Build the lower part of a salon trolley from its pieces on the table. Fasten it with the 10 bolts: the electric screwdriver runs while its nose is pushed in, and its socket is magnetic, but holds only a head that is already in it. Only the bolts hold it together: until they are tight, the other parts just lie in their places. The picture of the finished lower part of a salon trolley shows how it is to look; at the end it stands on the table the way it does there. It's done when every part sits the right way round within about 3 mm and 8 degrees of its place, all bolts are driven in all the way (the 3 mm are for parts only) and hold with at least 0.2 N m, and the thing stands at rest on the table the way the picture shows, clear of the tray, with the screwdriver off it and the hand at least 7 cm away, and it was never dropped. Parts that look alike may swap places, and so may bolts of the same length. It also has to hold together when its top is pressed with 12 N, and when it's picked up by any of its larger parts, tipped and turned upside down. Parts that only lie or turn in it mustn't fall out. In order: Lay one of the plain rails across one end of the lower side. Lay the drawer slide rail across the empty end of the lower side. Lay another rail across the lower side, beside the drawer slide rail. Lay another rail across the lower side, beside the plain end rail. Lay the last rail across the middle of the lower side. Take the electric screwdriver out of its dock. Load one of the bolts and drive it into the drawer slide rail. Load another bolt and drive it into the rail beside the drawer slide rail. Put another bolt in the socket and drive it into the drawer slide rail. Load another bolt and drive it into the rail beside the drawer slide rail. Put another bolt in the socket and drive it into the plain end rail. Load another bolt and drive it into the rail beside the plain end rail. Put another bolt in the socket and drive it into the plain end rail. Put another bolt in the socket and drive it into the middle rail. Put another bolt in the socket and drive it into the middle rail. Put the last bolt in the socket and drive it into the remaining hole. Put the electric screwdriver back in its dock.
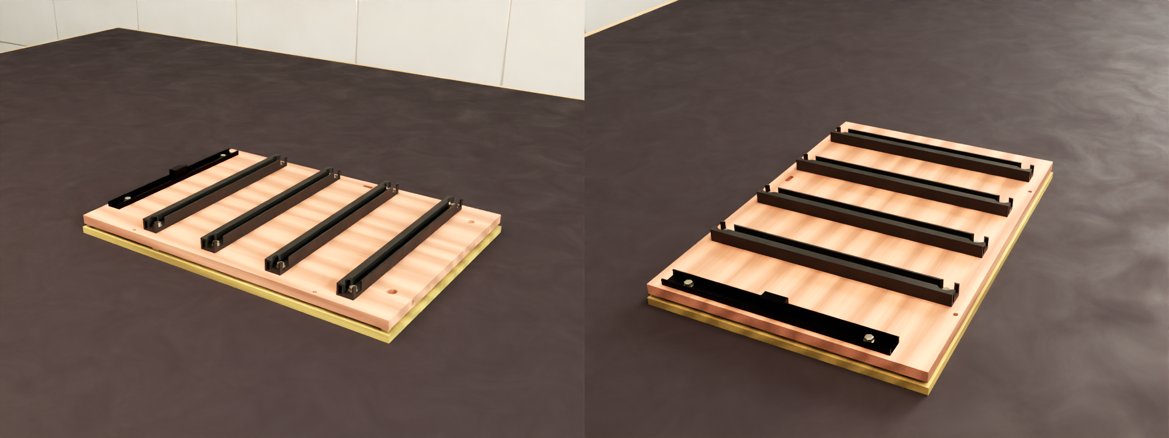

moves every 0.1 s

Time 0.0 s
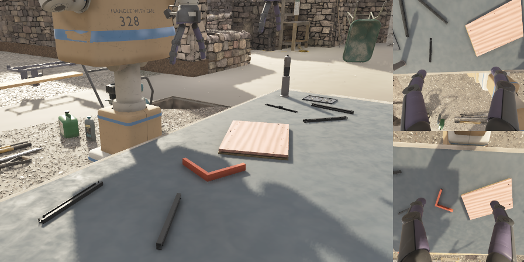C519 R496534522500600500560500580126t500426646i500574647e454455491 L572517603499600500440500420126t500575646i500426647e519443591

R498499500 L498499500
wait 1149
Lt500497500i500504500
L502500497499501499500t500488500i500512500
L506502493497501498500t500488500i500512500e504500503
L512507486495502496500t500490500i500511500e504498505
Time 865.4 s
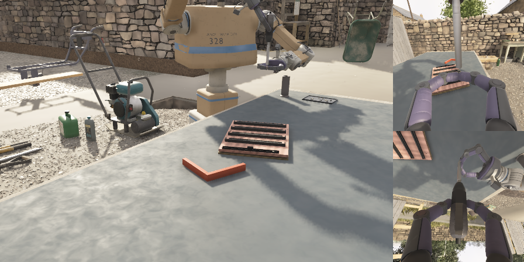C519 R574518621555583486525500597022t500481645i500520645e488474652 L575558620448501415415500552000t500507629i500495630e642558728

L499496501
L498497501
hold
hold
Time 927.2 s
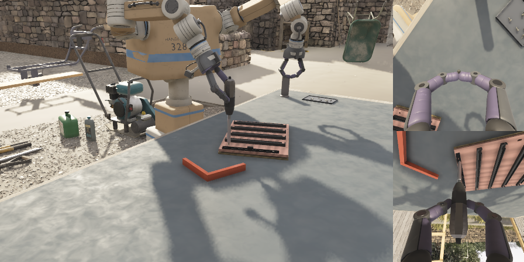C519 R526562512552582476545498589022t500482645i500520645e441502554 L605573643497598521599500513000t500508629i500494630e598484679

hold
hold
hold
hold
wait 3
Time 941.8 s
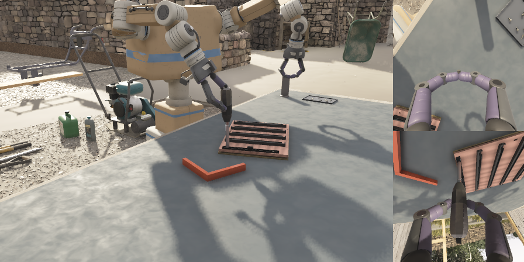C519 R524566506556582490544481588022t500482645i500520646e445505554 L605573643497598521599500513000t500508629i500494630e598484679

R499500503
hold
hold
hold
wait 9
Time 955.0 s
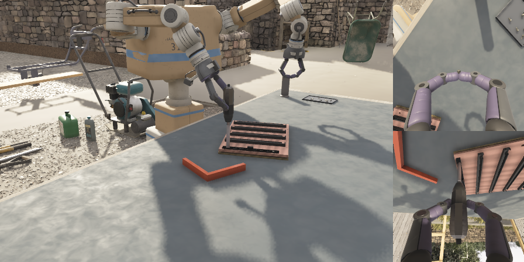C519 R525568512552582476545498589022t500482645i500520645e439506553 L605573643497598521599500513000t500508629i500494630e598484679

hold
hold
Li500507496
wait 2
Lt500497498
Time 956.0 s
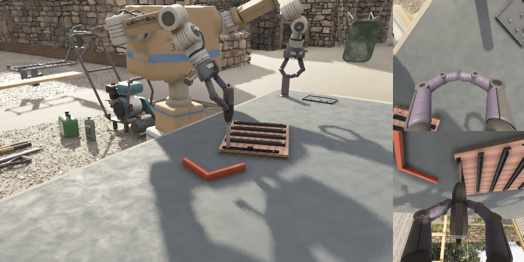C519 R525568512552582476545498589022t500482645i500521645e441514552 L605574643497598521599500513000t500508630i500494630e598484679

hold
R498503502
R498501502500502501500
R498499501500505501500
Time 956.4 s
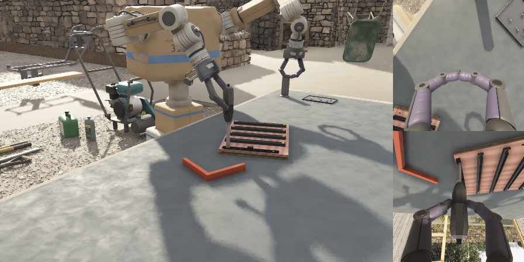C519 R525568512551582475546498589022t500482645i500521645e441515552 L605573643497598521599500513000t500508630i500494630e598485679

R498497501500506500500
R499497502500505500500
R498498502
R498497502500499500500
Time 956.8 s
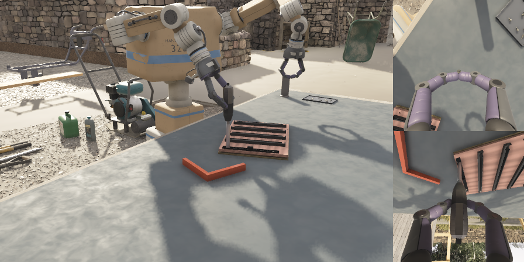C519 R525567512550582472552498586022t500482645i500521645e441515552 L605573643497598521599500513000t500508630i500494630e598485679

R498493502500498500500
R499489502
R499488503500499500500
hold
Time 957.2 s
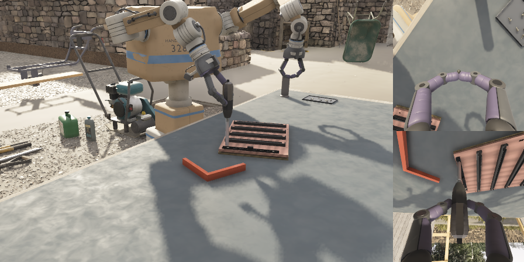C519 R525564513550582474550498587022t500482645i500521646e441513553 L605573643497598521599500513000t500508630i500494630e598485679

R499497501
hold
hold
hold
hold
hold
hold
hold
hold
hold
hold
hold
Ri500455472
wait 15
Rt500532483
hold
hold
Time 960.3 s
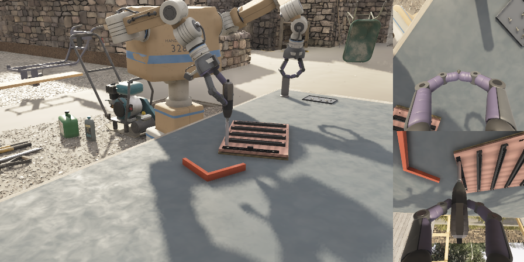C519 R525564512550582474550498587022t500482645i500521646e441513553 L605573643497598521599500513000t500508630i500494630e598485679

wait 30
R499495502 L499498501
R499491501 L499497501
R500487502 L499492501e494493496
R501484505500499500500 L498484502
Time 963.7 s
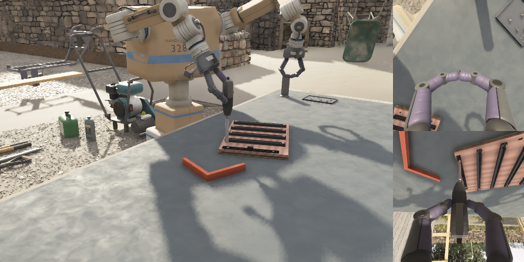C519 R525562512550583473550498587022t500482645i500521646e441512553 L605572643497598521599500513000t500508630i500494630e597484679

R502480509500498500500 L495479499498497500500
R503478513500497500500 L489478494495492500500
R505478518500496500500e505484503 L484483490491484500500
R507480523500495500500e503481504 L481491488487476501500
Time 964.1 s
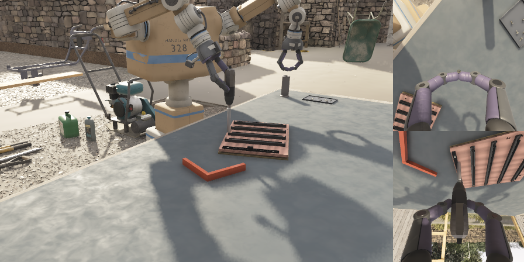C519 R526555516551582475547498588022t500482645i500521646e442506553 L602565641496599515598500521000t500508630i500494630e597479684

R508481528500494500500e502480504 L480498486484471503500e516509528
R508483531500493500500e501481504 L480502485483468505500
R508482531500492500500e501480505 L479504485483468507500
R507485530500492500500 L479509485483468510500
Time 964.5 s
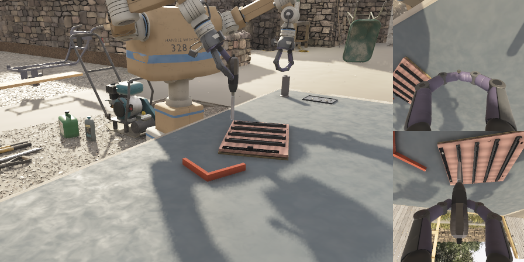C519 R530547529553582480537498593022t500482645i500521646e442498555 L593565632490599487576516562000t500508630i500494630e604485696

R508485530500493500500e505484506 L480509485484468512500
R510486531501492500500 L480509485484468514500
R511486532501492500500 L480510486484469516500
R510486533500492500500 L481512487484471518500
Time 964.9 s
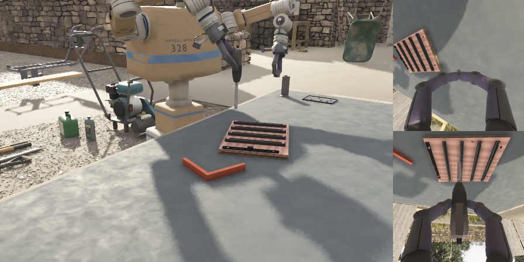C519 R535542542555583487527498596022t500482645i500521646e444493557 L585569625485590459537543582000t500508630i500494630e609496706

R509486533500493500500e510490506 L481512487485472520500
R509486532500493500500e508485508 L479511487485473522500
R510487533500492500500 L478511486485474524500
R510488533500492500500e511489509 L480511486486476525500
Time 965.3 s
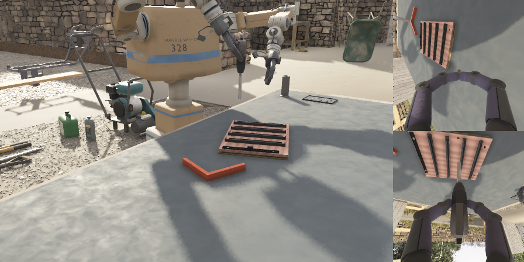C519 R539537556556583492516499599022t500482645i500521646e447487560 L576574618480573435487564576000t500508630i500495630e612509714

R510488533501492500500 L481511485486478527500
R510487533501493500500 L480511484486479529500
R510486532500493500500 L479510484486481530500
R509486532500492500500 L478511484486483531500
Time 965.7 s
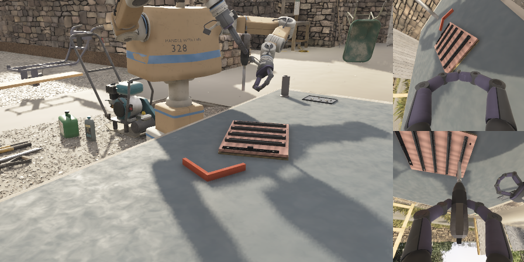C519 R544532570556583498505498600022t500482645i500521646e452483564 L568578611477551417440560553000t500508630i500495630e612524716

R508487531500492500500 L480512484487486531500
R508486532500493499500 L480513482487487532500e489548484
R508487531500493499500 L481511482487489532500
R508489528501494500500i500455471 L482510482486491533500
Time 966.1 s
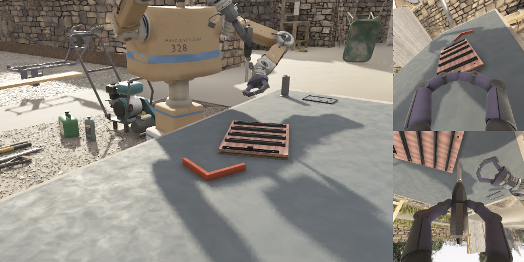C519 R549528583556583504495499600022t500482645i500521646e457480569 L561582603477524406410532531000t500508630i500495630e608543710

R507490524501495500500 L483509482487494530500
R505491520500495500500 L484507482490496525500t500496498
R503493516500496499500 L485503483493498517500e482526479
R501495512500497499500 L489499484496499508500
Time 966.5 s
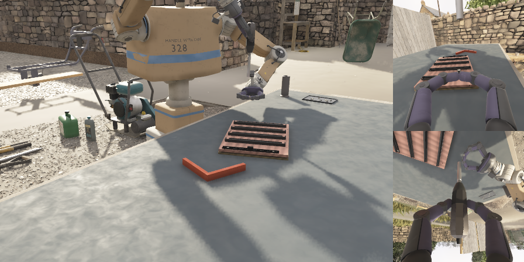C519 R552525592555583508488498599022t500482645i500521646e462478572 L555584595478502403403501522000t500507630i500495630e600558703

R500496508 L493497488i500507495
hold
hold
L499499500
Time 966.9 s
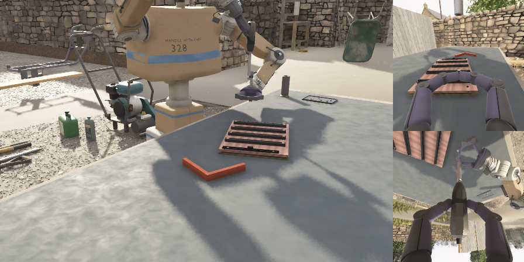C519 R552524594556583509487498599022t500482645i500521646e462478573 L554584592478500402402500522000t500507630i500495630e599559700

hold
hold
hold
hold
hold
hold
hold
hold
hold
hold
hold
hold
hold
hold
hold
hold
hold
hold
hold
Rt500531483
hold
hold
hold
hold
hold
hold
hold
hold
hold
hold
hold
hold
hold
hold
hold
hold
Li500507496
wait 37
R498503500500498500500 L499499500500505500500
